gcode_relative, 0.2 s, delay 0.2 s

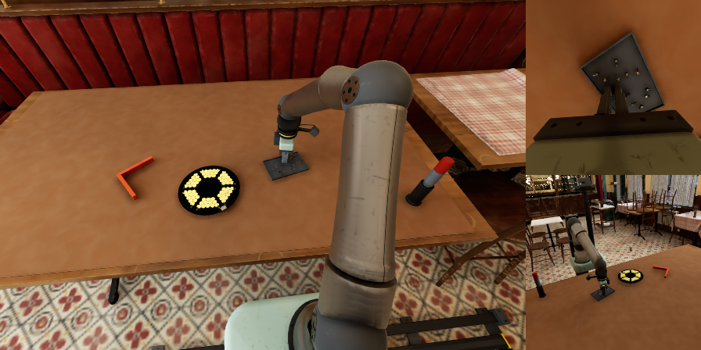R 605 -13 15, 0 0 -100, -98 22 0, 6. Base. Camera 9 141 652, 63 -7 -77, -12 -99 0

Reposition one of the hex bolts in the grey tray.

G91 G1 X4.7 Y4.5 Z3.7 A0.0 B-0.1 C12.5 S6.6
